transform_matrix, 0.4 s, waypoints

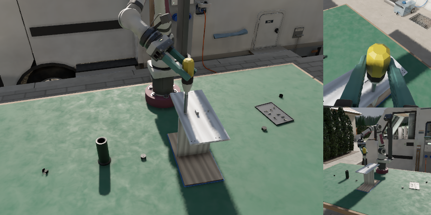R 400 -32 350, 60 60 -53, 70 -71 0, 33. Camera 1079 -308 745, -78 22 -58, 27 96 0
matrix: 0.375 0.703 0.604 0.400 0.373 -0.711 0.597 -0.032 0.849 0.001 -0.529 0.350; gripper: 0.033

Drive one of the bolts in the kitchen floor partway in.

matrix: 0.374 0.703 0.604 0.401 0.372 -0.711 0.597 -0.033 0.849 0.002 -0.528 0.356; gripper: 0.000
